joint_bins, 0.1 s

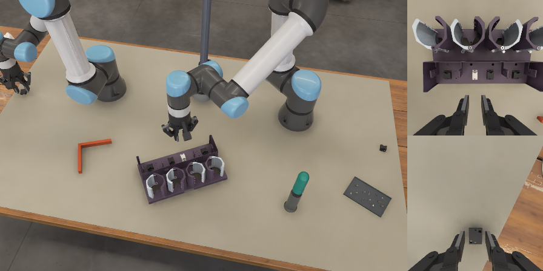R joints -96 4 139 143 90 62, 156 -794 794, 0 0 -100, 37 -93 0, 36. L joints 41 9 111 120 89 -108, 350 -14 909, 0 -2 -100, 52 -86 1, 22. Camera 1122 218 2011, -58 -11 -81, -19 98 0

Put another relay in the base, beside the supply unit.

128 128 128 128 128 128 73 128 128 128 128 128 128 65
